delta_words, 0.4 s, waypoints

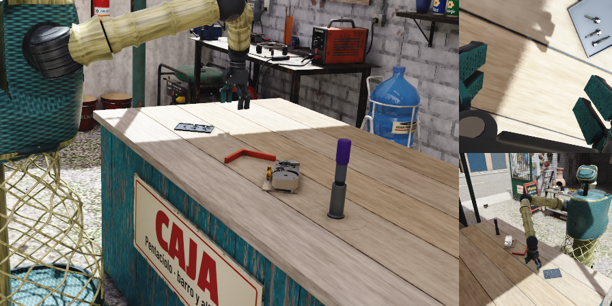R 49 530 2306, -2 100 0, -57 -1 82, 108. Base. Camera 643, 2 30 95, 100 -6 0

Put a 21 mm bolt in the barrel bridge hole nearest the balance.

R left 139 down 15 away 18 tipnear 6 cw 5 tipleft 9
